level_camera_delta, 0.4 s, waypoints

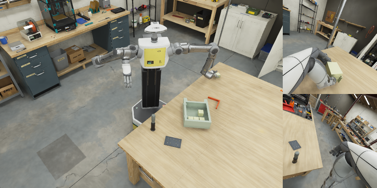R -113 1033 1279, 0 100 0, 9 0 -100, 104, tips 9 -10 133, 25 112 135, 7 113 135, -11 113 131. L 918 1523 1984, 81 57 16, 19 0 -98, 41, tips 14 -23 134, 26 -80 135, 6 -80 135, -11 -47 60. Base. Camera 1554, -1 68 74, 100 1 0

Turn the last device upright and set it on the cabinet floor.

R500500500500500500500 L500480490493496493485t504460485i498522495m499521493r500500500 B500500500
